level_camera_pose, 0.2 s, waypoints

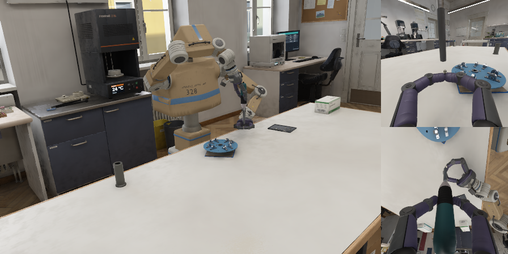R 257 376 1616, 37 92 11, -33 1 95, 24, tips 0 -19 145, 0 21 146. L 257 550 1615, -22 0 -98, -98 0 22, 0, tips 0 7 129, 0 -5 130. Base. Camera 643, -2 31 95, 100 7 0
R564594654537592511467501595024t500500500i500500500 L564638654478500402402500522000t500500500i500500500 B500500500

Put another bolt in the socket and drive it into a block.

R564594654537592511467501595009t500529485i500461479 L564637653478500402402501522000t500498499i500503497
